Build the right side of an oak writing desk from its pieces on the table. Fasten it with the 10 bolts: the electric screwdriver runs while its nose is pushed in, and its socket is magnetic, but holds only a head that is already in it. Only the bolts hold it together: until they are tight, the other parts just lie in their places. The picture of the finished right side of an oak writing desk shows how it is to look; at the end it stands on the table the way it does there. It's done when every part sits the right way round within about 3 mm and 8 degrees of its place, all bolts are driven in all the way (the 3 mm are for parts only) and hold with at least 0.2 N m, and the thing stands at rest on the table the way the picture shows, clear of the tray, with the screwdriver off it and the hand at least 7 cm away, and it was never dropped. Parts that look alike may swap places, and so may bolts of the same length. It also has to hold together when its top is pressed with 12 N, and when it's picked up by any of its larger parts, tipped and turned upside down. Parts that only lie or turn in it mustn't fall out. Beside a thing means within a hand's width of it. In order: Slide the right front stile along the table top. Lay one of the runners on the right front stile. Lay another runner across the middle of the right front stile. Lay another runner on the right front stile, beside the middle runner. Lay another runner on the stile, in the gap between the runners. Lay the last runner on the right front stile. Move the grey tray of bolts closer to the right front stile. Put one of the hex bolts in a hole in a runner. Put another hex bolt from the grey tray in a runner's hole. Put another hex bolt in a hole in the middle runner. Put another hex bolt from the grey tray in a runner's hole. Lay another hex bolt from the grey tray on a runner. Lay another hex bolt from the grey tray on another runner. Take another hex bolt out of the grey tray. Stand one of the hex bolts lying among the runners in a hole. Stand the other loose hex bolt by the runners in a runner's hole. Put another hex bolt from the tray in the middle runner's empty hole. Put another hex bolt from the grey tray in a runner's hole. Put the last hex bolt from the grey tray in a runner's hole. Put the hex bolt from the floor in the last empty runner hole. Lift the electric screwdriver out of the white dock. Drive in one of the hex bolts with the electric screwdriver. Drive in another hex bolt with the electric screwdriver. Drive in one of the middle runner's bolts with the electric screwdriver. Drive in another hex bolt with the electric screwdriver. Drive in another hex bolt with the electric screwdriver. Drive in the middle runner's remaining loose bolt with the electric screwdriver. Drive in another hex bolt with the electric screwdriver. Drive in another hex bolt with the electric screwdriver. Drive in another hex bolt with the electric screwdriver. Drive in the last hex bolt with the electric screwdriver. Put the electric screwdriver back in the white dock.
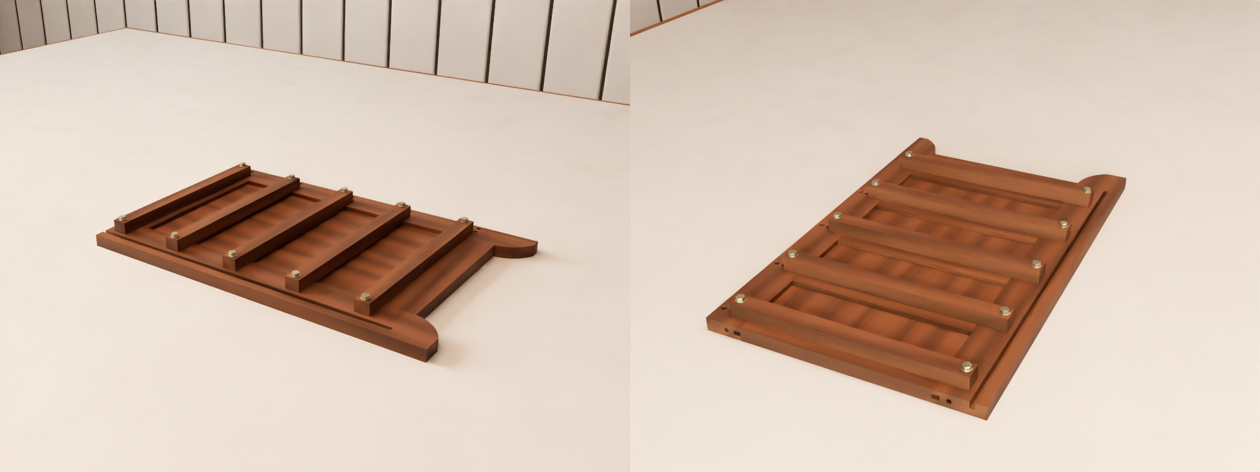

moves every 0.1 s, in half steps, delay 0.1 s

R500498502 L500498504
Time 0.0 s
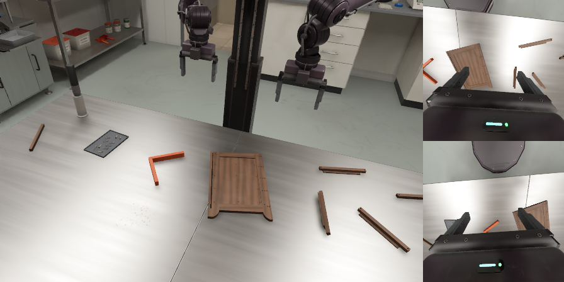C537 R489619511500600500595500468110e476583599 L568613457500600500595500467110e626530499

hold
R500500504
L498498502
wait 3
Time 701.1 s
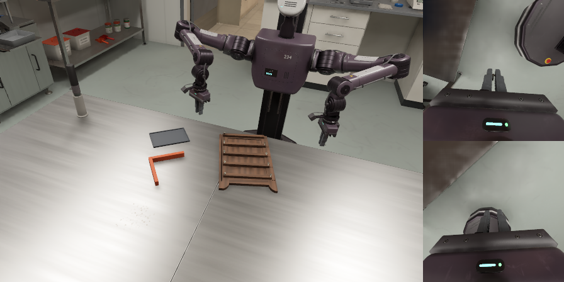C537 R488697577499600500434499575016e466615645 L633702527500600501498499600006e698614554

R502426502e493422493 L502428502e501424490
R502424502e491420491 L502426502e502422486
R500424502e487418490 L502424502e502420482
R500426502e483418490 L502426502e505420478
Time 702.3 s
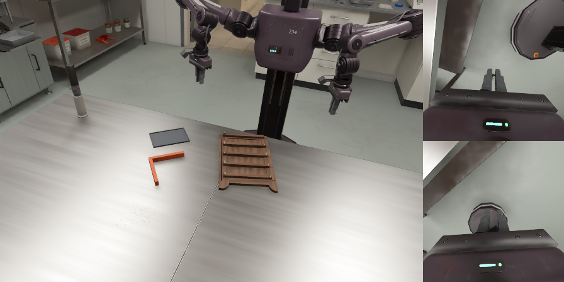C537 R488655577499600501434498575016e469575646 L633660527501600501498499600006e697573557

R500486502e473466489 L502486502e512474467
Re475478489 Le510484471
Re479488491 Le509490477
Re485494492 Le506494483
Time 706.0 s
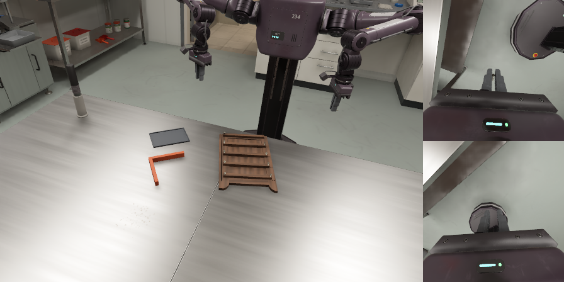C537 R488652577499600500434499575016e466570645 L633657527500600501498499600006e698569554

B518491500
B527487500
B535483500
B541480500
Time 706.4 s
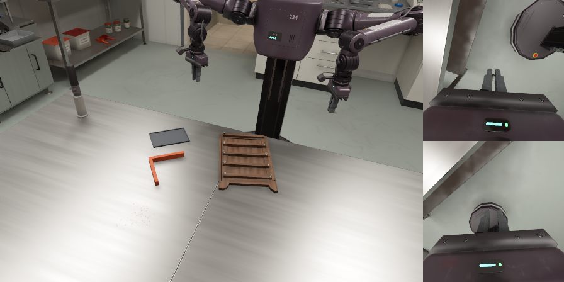C537 R483651571499600500434499575016e460569639 L627657521499600501498499600006e692569548

R500500504 L500498502 B546478500
B549476500
B552475500
B553474501
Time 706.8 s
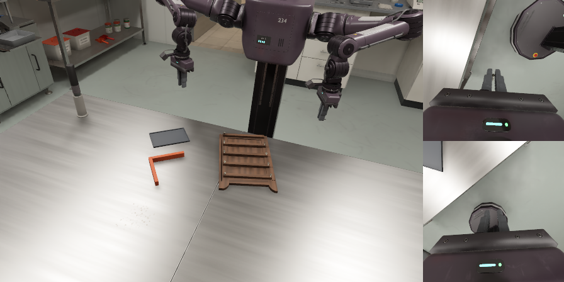C537 R467652556499600500434499575016e444570624 L612657505500600501498499600006e677569532

B552475501
B549476500
B545478499
B540480500
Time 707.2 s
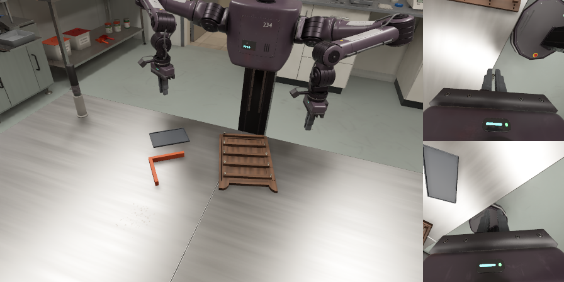C537 R449652537499600501434499575016e426570606 L594657487500600501498499600006e660569514

B533484500
B526487500
B518491500
B510495501
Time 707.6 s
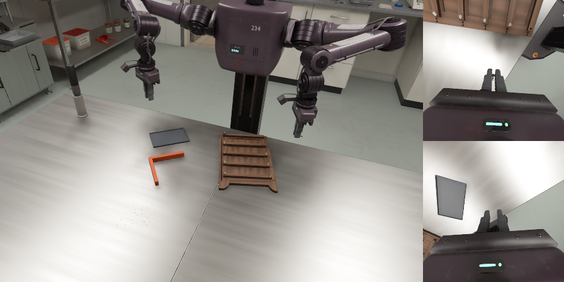C537 R437652526500600500434499575016e414570594 L581657475500600501498499600006e648569503

hold
hold
hold
hold
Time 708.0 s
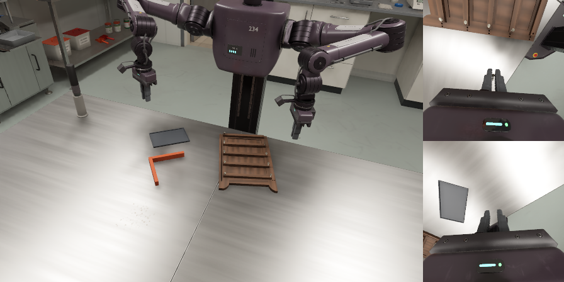C537 R435651524499600500434499575016e412570592 L580657474500600501498499600006e646569501

hold
hold
hold
hold
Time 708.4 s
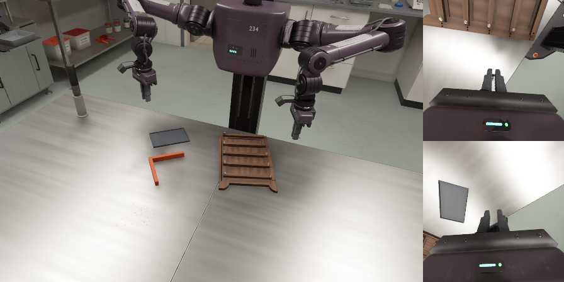C537 R435652523499600500434499575016e412570592 L580657473500600501498499600006e646569501

hold
hold
hold
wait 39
L500500504500500504500
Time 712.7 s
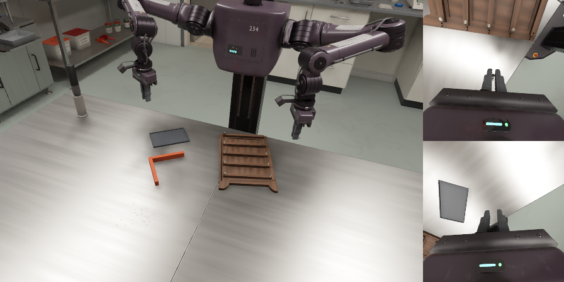C537 R435652524499600500434499575016e412570592 L580657474500600501498499600006e646569501

L499500506501502508500
L499502510504504517500
L496504514507506527500
L495506522509510537500
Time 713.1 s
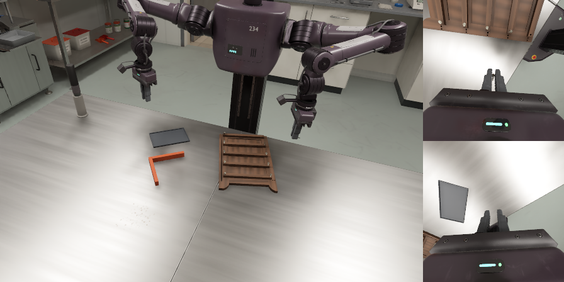C537 R435652524499600500434499575016e412570592 L579657475493600502500498600006e649572504

L493506527510512546500
L492506531510512552500
L492504531509510554500e536562583
L494504530509510556500
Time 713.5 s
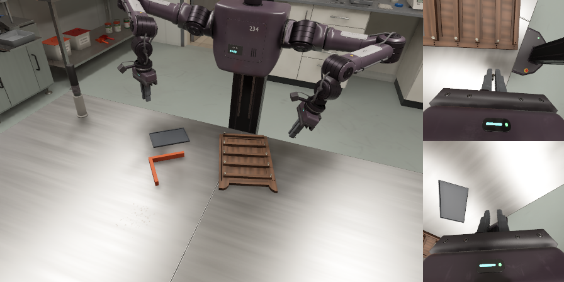C537 R435651524499600500434499575016e412570592 L578659480461591511510492599006e661587520

L494504530507510555500e516526563
Re500506498 L494502530507510555500
L496500530505508555500e508494531
Re500504498 L497502528504508553500
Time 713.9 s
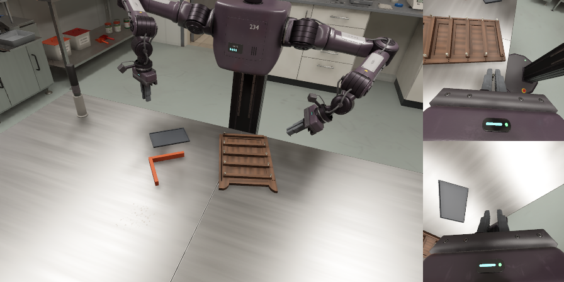C537 R435652524499600500434499575016e412569591 L576659486428567521521492598006e665595535

L499506524504506547500e503474494
L500508518503504539500
L498506518502504532500e497472473
L499508512502502520500
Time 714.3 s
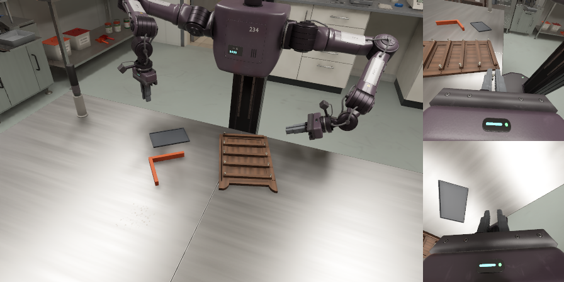C537 R435652524499600500434499575016e412571592 L576661491411538526527498596006e665592536

L499510506501500508500
hold
hold
L500500504
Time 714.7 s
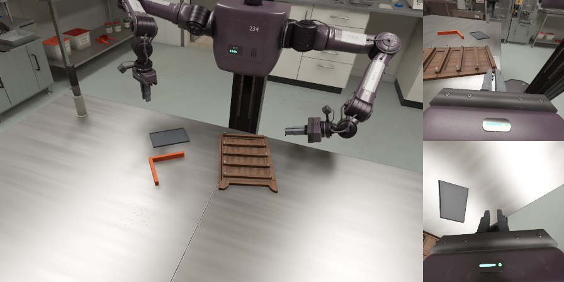C537 R435652523499600500434499575016e412570591 L576662492408529526528500596006e665590533

hold
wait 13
L496500503
L487500504
L473504509e496494483
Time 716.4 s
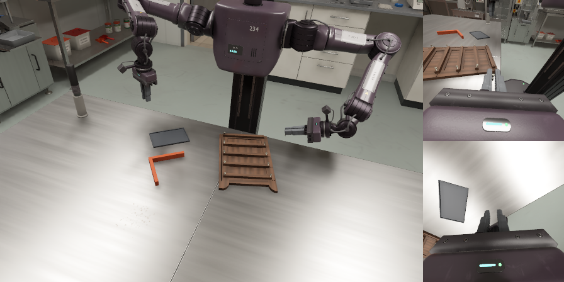C537 R435651524499600500434499575016e412570591 L576663492408529526528500596006e665590533

L458506515
L449510520
L447512518
L449510518
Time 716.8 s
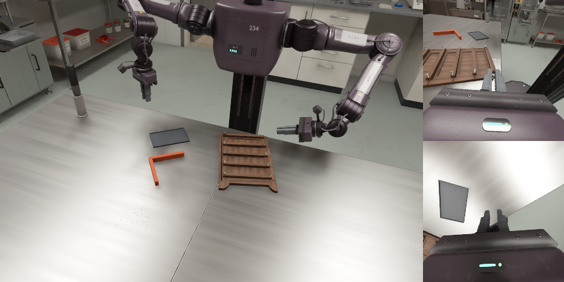C537 R435652523499600500434499575016e412570591 L567664495408529527528500596006e664590529

L454508516
L464508514
L477510509
L489508505500500502500
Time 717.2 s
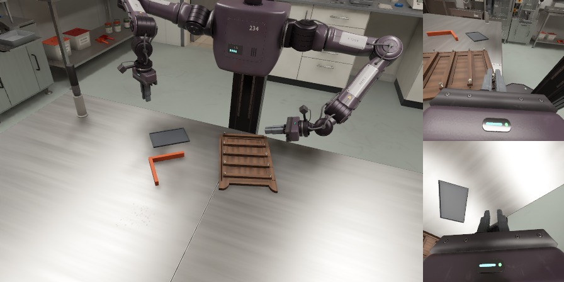C537 R435652524499600500434499575016e412570591 L557667498408529527528500596006e662590522

L498508502
L502508500
L500506500
L500504502
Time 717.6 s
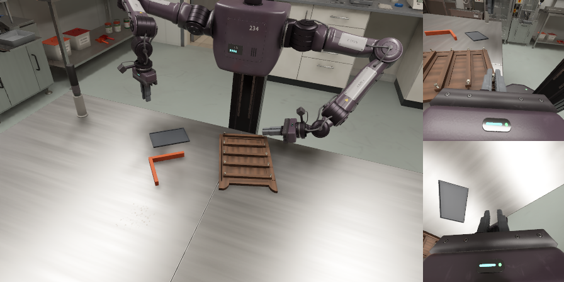C537 R435652524499600500434499575016e412570591 L555669498408529527528500596006e661591520

L502502502
hold
hold
hold
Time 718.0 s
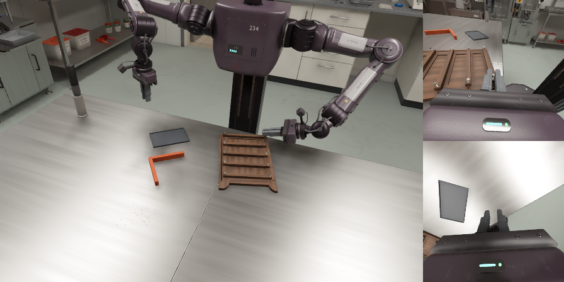C537 R435652524499600500434499575016e412570591 L555669498408529527528500596006e660591519

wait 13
L500500502
L500502502500500500515
L500502502500500500510
hold
hold
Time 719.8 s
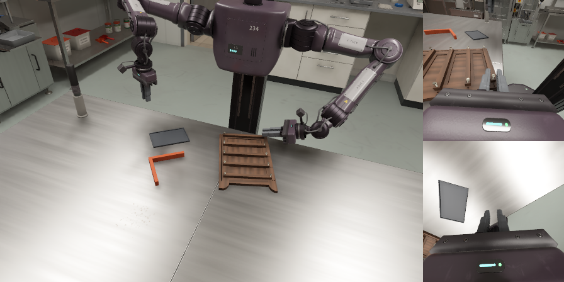C537 R435652524499600500434499575016e412570591 L555670498408529527528500596019e660591519

hold
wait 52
L504496500
L506492501
L510484499
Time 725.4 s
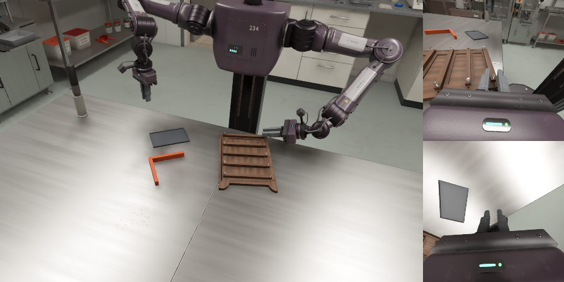C537 R435652524499600500434499575016e412570591 L556670498408529527528500596016e660591519

L512474498
L514466498
L514466500
L510472499
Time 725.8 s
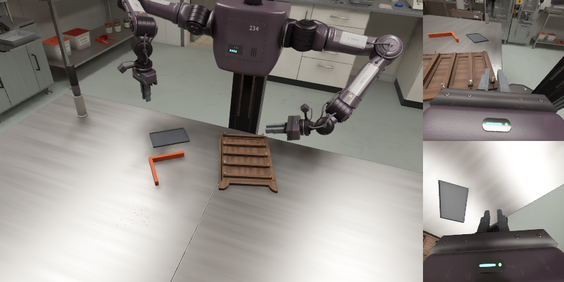C537 R435652524499600500434499575016e412570591 L558664498408529526528500596016e662590525

L504480499
L502488500
hold
hold
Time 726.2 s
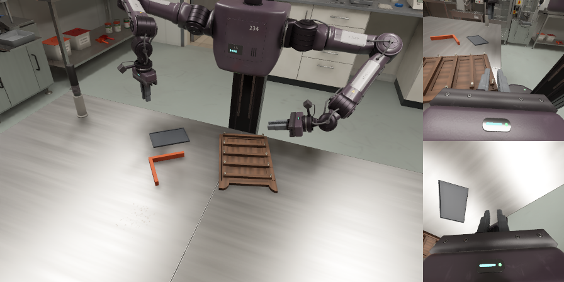C537 R435652524499600500434499575016e412570591 L559660497408529526528500596016e664589528

L500498502
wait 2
R500492502 L500492502e500494498
R500484502e500484498 L500484502e500484498
R502476502e500474496 L502476502e499474496
R502468502e500464496 L502468502e499466496
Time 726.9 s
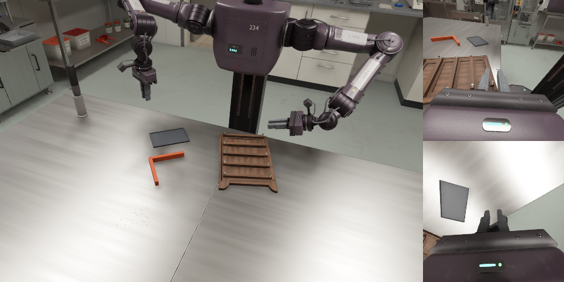C537 R435650523499600500434499575016e412568592 L559658497408529527528500596016e664588529

R500460502e500456496 L500460502e499460496
R500452502e500450496 L500452502e499454496
R500446502e500444496 L500446500e499446496
R500440502e500438496 L502440502e498440498
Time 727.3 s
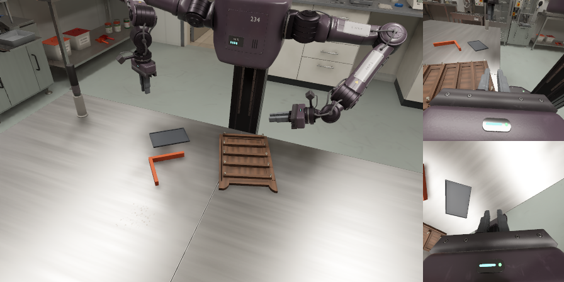C537 R435641523499600500434499575016e412560592 L559650497408529527528500596016e664579528

R500434502e499432496 L502434502e498436498
R502430502e497428496 L500430502e499432496
R500428502e495424493 L500428502e499430496
R500426502e491420493 L500426502e499430496
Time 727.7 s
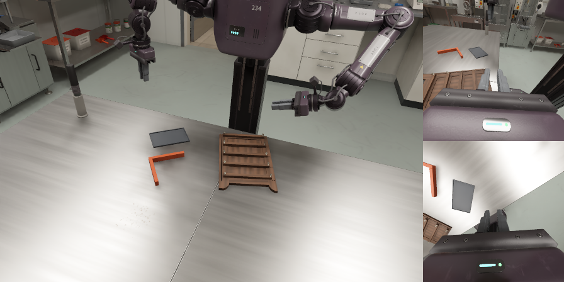C537 R435627523499600500434499575016e413546592 L559635497408529527528500596016e664564529

R500424502e489418493 L500426502e500430496
R500426504e485416492 L502426502e501430494
R500430504e481416492 L502428502e501434494
R500432504e477414491 L500430502e503438492
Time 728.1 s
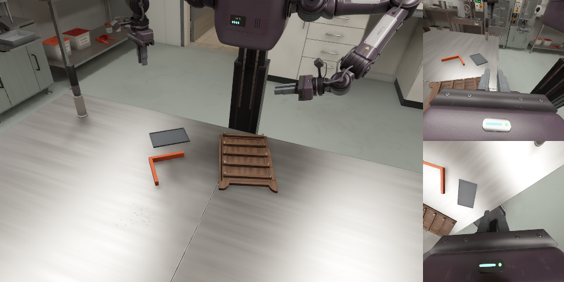C537 R435610523499600501434498575016e415531592 L559619497408529527528500596016e663547529

R500434504e475412491 L500434502e503442490
R500440504e473414491 L501440504e505448489
R500446504e471416490 L502446502e507454489
R501454504e469422490 L502452502e508460487
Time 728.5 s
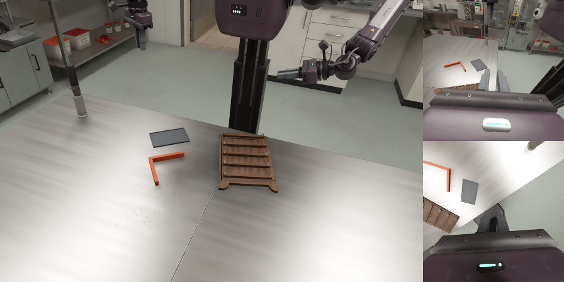C537 R435596523499600502434498575016e416518592 L559605497408529527528500596016e663533530

R501462504e469430490 L502460502e508468487
R499470506e469438490 L502468502e508476487
R499478506e469448492 L500476504e507486489
R500486504e471460490 L500484504e507494491
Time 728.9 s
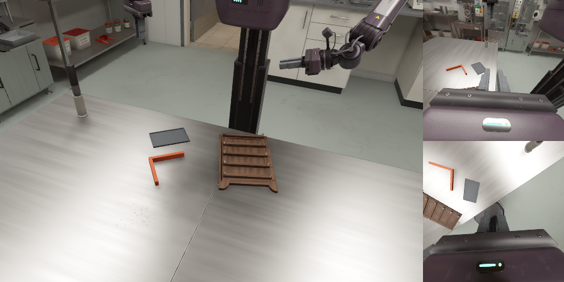C537 R435587523499600502434498575016e416509592 L559596497408529527528500596016e663524529

Re475472491 Le505502491
Re479484491
Re483490492 Le501504494
L502502502
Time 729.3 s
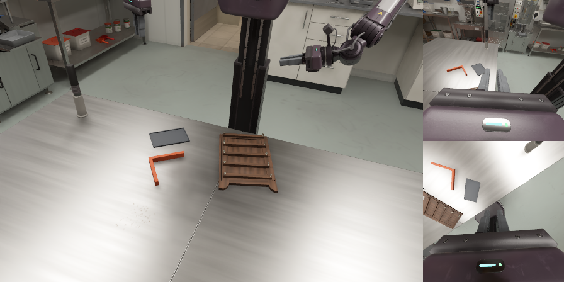C537 R435585523499600501434499575016e413504592 L559594497408529527528500596016e664521528

hold
hold
R500496502
hold
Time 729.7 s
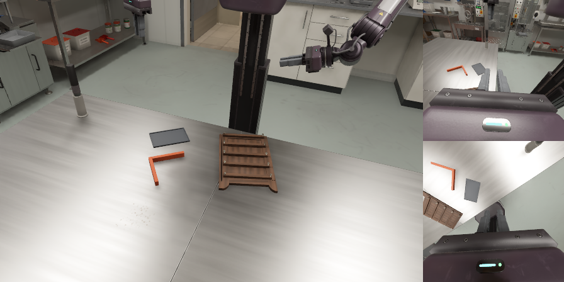C537 R435586523499600500434499575016e413504592 L559594497408529527528500596016e664523528

hold
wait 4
R500498504500500500540
R491502505500504500540
R479506505500510500540
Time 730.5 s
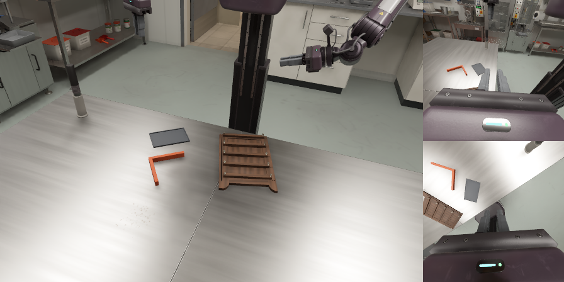C537 R435586524499600500434499576016e413504592 L559594497408529527528500596016e664523528

R461514509500518500540
R446520509500524500540
R431528507500532500531
R418532508500538500500
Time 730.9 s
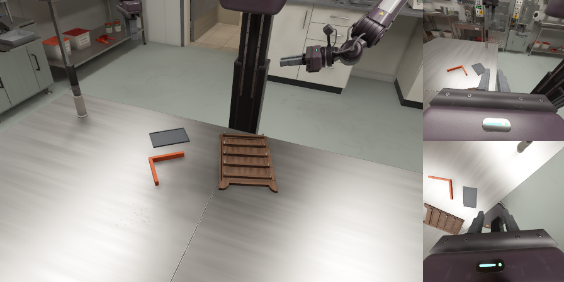C537 R425589525500600501447499585050e412509595 L560594497408529527528500596016e664523528

R410534513500542500500
R407532515500542502500
R408532513500542502500e498524502
R410530511500542502500
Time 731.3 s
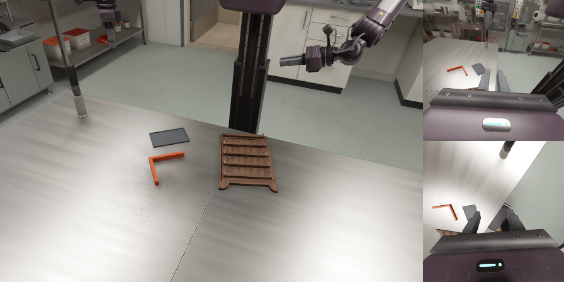C537 R405597527500600501476499597060e412515598 L559594497408529527528500596016e664523528

R412530513500542500500e497516490
R412528513500540502500 Le499496494
R414534513500540502500e495506475
R414534509498542502500
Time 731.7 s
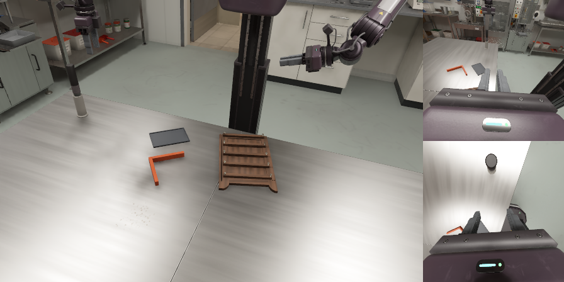C537 R385604530500600501507499600060e411518596 L559594497408529527528500596016e664524529

R416536512500542500500
R417528506500538502500
R431524506500534502500
R445518505500528502500e500514454
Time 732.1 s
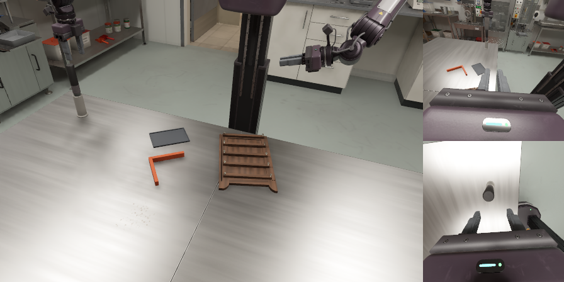C537 R367612532501600501538499593060e410518587 L559594497408529527528500596016e664523529

R465512504500518502500
R481508506500510500500
R492502503
hold
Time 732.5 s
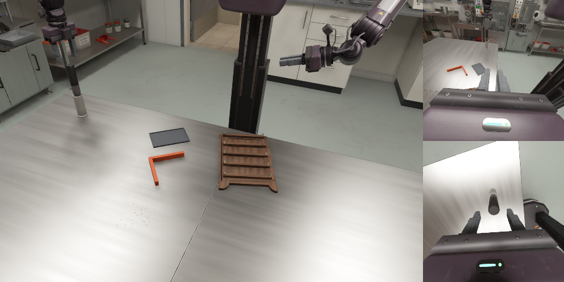C537 R359615532501600501549498587060e410521580 L559594497408529527528500596016e664523529

hold
hold
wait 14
R504504500
R506514501
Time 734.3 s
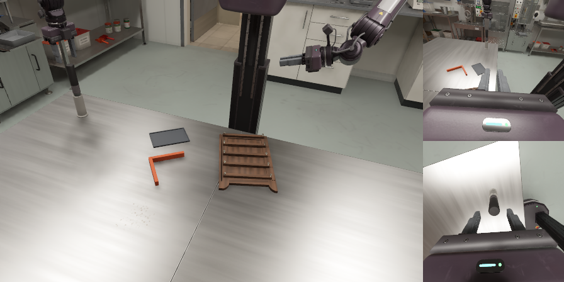C537 R359615532501600501549499587060e410521579 L559594497408529527528500596016e664523529

R506530499
R508548499
R506560499498500502500
R502566502
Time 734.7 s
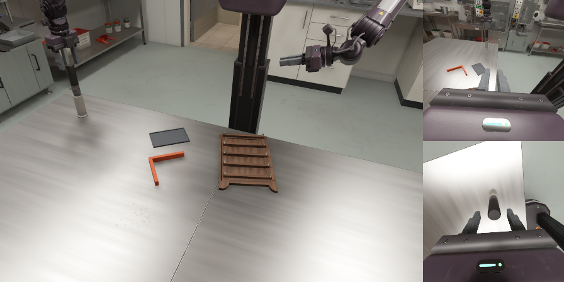C537 R360624532501600501549499587060e411523577 L559594497408529527528500596016e664523529

R500560504
R500550502
R500534502
R504518502
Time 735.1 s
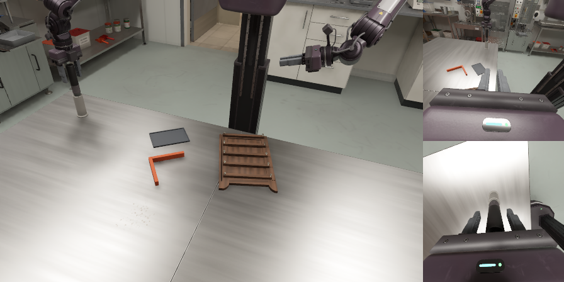C537 R360637532500600501549499587060e411530573 L559594497408529527528500596016e664523529

R504506502
hold
hold
R502498502500500500460
R502498502500500500460
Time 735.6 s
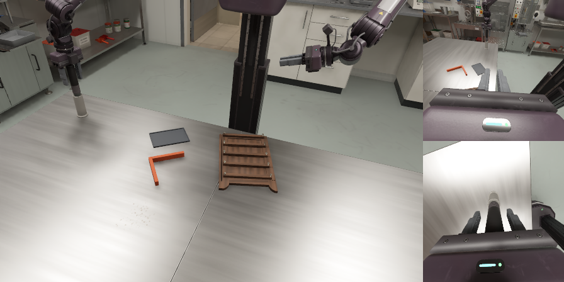C537 R360639532500600500549500587060e411531573 L559594497408529527528500596016e664523529

R502498502500500500460
hold
R502496502500500500460
R504496502500500500460
R502498500
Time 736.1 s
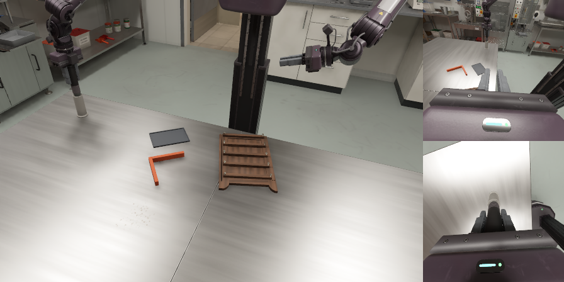C537 R360639532500600501549499587031e411531573 L559594497408529527528500596016e664523529

hold
hold
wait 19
R502494500
R502488498
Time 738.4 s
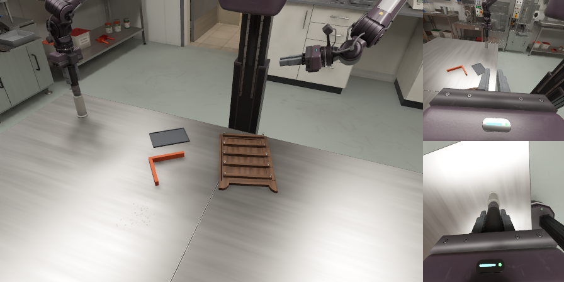C537 R360639532500600501549499587031e412531572 L559594497408529527528500596016e664523529

R502476498
R504462500
R503448504
R504440502
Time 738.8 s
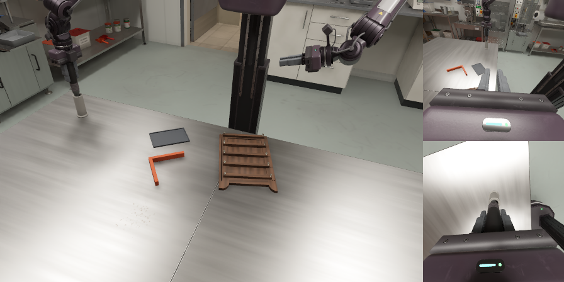C537 R360635532500600501549499587031e411529574 L559594497408529527528500596016e664523529

R504434502
R504430502
R504430502
R506434501
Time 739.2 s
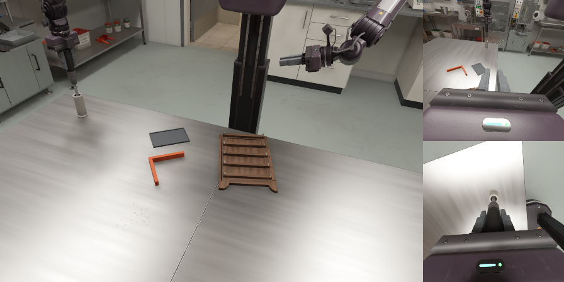C537 R360621532500600500549500587031e410524579 L559594497408529527528500596016e664523529

R506446501
R504462500
R502478500
hold
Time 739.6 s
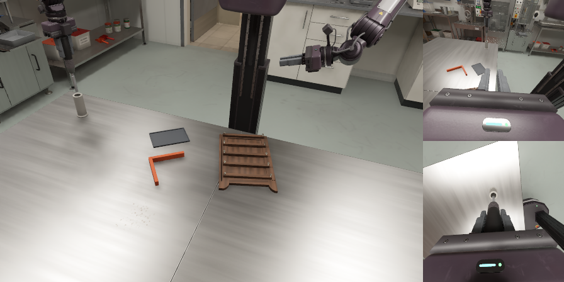C537 R360610532500600500549500587031e410520582 L559594497408529527528500596016e664523529

hold
hold
hold
hold
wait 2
